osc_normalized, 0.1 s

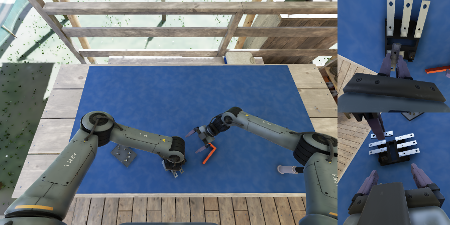R 343 -140 108, -38 64 -67, 86 50 -1, 94. L 237 -17 100, 0 1 -100, 42 -91 -1, 19. Base. Head 0 68. Camera 217 0 904, 37 0 -93, 0 -100 0

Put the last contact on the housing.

[0.000, 0.000, 0.000, 0.000, 0.000, 0.000, -1.00, 0.007, -0.121, -0.028, 0.001, 0.001, 0.051, 0.83, 0.000, 0.000, 0.000, 0.000, 0.000]
